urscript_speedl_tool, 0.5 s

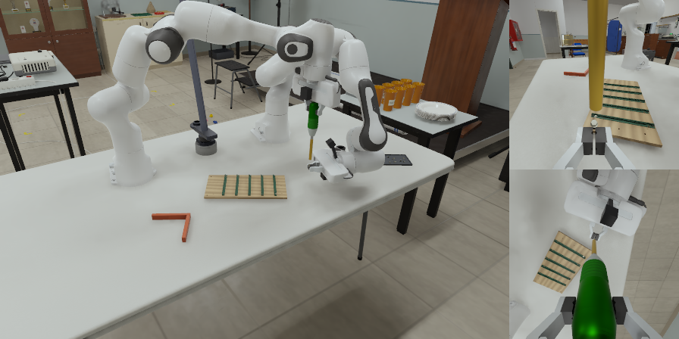R 202 446 1203, -1 100 -1, 55 -1 -83, 36. L 212 672 1202, -97 0 -23, -23 0 97, 2. Camera 786, 0 49 87, 100 0 0

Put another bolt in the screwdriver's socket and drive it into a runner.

speedl(in_tool([-0.001, 0.003, 0.035, 0.00, 0.00, 0.00]), a=5) # right
rq_move(254) # right
speedl(in_tool([0.000, 0.000, 0.000, 0.00, 0.00, 0.00]), a=5) # left
rq_move(240) # left
